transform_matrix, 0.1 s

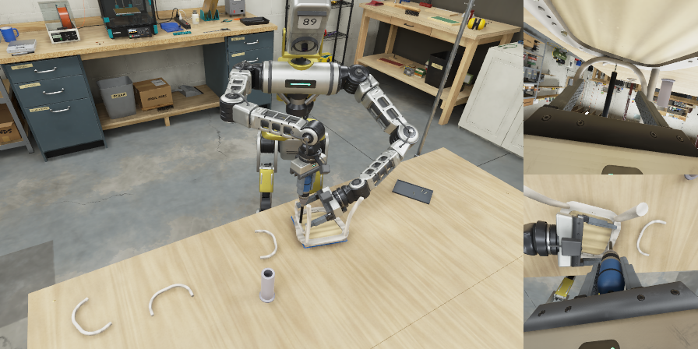R 498 8 202, 0 -1 -100, 64 -76 1, 35. L 495 17 82, 21 -88 -42, 97 24 -1, 92. Base. Camera 1369 -120 907, -80 -1 -60, -3 100 2
right matrix: 0.765 0.645 0.000 0.498 0.645 -0.765 -0.009 0.008 -0.005 0.007 -1.000 0.202; gripper: 0.035
left matrix: -0.112 0.971 0.212 0.495 0.401 0.239 -0.884 0.017 -0.909 -0.014 -0.416 0.082; gripper: 0.092
base: 0.000 0.000 0.000

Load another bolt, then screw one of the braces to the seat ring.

right matrix: 0.766 0.643 0.000 0.499 0.643 -0.766 -0.011 0.010 -0.007 0.009 -1.000 0.202; gripper: 0.025
left matrix: -0.112 0.971 0.212 0.495 0.401 0.240 -0.884 0.017 -0.909 -0.014 -0.416 0.082; gripper: 0.099
